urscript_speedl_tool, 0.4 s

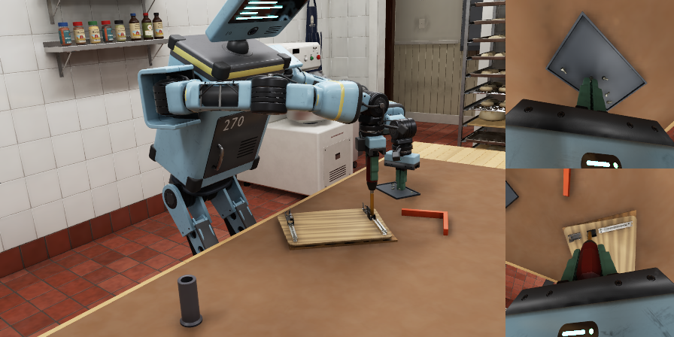R 324 439 1338, 2 100 1, 5 0 -100, 30. L 492 577 1605, 0 100 0, -74 0 68, 2. Base. Camera 1352, -2 29 96, 100 6 0

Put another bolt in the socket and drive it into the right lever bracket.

speedl(in_tool([-0.002, 0.001, -0.005, 0.00, 0.00, 0.00]), a=5) # right
rq_move(254) # right
speedl(in_tool([0.000, 0.000, 0.000, 0.00, 0.00, 0.00]), a=5) # left
rq_move(255) # left
set_base([0.000, 0.000, 0.000])
